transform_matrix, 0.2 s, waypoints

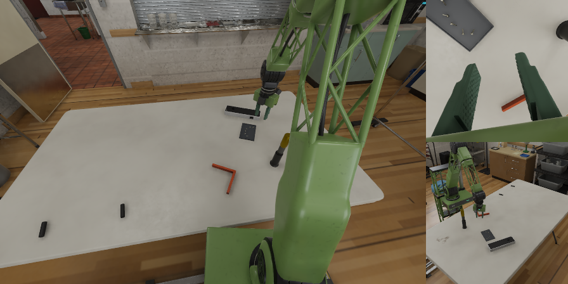R 712 -38 193, -7 0 -100, -69 -73 4, 44. Base. Head 2 48. Camera 19 197 747, 67 2 -74, 3 -100 0
matrix: 0.725 -0.685 -0.066 0.712 -0.687 -0.727 0.004 -0.038 -0.051 0.043 -0.998 0.193; gripper: 0.044
base: 0.000 0.000 0.000
head: 0.034 0.836

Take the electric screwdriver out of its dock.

matrix: 0.830 -0.551 -0.089 0.667 -0.553 -0.833 0.002 -0.059 -0.076 0.047 -0.996 0.212; gripper: 0.048
